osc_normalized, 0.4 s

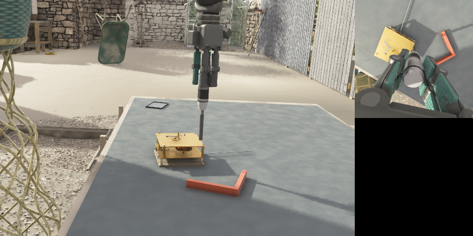R 719 -121 257, 1 1 -100, 38 -92 0, 30. Camera 646 -1186 428, 0 97 -26, 100 1 5

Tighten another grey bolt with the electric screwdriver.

[0.045, 0.037, -0.019, 0.000, 0.000, 0.000, 0.83]
